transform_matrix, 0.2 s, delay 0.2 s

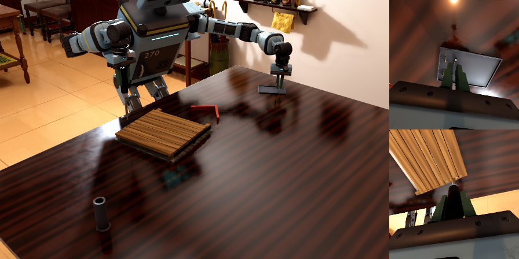R 529 -449 270, 0 0 -100, 17 -99 0, 29. L 615 444 35, 0 0 -100, -74 -67 0, 8. Base. Camera 1921 -1150 920, -69 53 -50, 61 79 0
right matrix: 0.985 0.170 0.002 0.529 0.170 -0.985 -0.001 -0.449 0.002 0.001 -1.000 0.270; gripper: 0.029
left matrix: 0.672 -0.741 -0.003 0.615 -0.741 -0.672 0.003 0.444 -0.005 0.000 -1.000 0.035; gripper: 0.008
base: 0.000 0.000 0.000

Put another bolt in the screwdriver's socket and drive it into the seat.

right matrix: 0.985 0.170 0.007 0.530 0.171 -0.985 -0.004 -0.498 0.007 0.005 -1.000 0.251; gripper: 0.000
left matrix: 0.671 -0.741 -0.001 0.615 -0.741 -0.671 0.003 0.444 -0.003 -0.002 -1.000 0.032; gripper: 0.009
